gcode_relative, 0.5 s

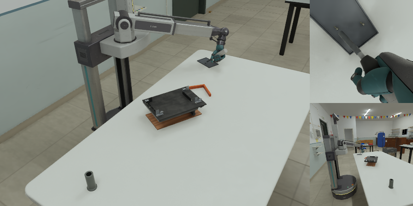R 565 360 75, -11 -93 -36, 31 31 -90, 0, tips 36 65 102, 19 32 74, 6 29 74, -8 26 68, -21 27 68. Base. Camera 1379 -1503 1103, -49 66 -57, 82 56 -4

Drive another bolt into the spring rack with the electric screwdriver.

G91 G1 X-2.7 Y-0.9 Z-8.2 A0.6 B0.2 C0.0 S0.0
M100 (index) 0.8 -0.8 -0.9
M100 (little) -0.3 -0.1 1.0
